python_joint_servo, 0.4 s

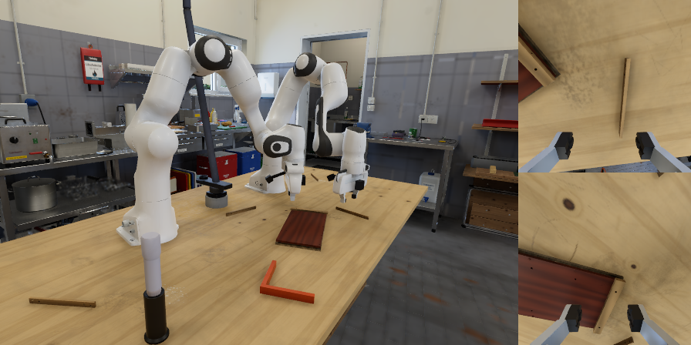R joints 76 22 -14 131 12 28 14, 322 103 89, 0 1 -100, -61 79 0, 50. L joints -33 22 42 142 -35 26 27, 510 248 81, 0 0 -100, 20 98 0, 68. Camera 904 -931 464, -57 79 -23, 81 59 2
right.servo_j([1.327, 0.387, -0.252, 2.285, 0.206, 0.483, 0.252])
right.gripper.move(0.050)
left.servo_j([-0.575, 0.377, 0.731, 2.479, -0.605, 0.452, 0.477])
left.gripper.move(0.068)

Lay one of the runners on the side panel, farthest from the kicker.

right.servo_j([1.342, 0.199, -0.193, 2.595, 0.099, 0.354, 0.034])
right.gripper.move(0.063)
left.servo_j([-0.531, 0.397, 0.708, 2.471, -0.630, 0.442, 0.517])
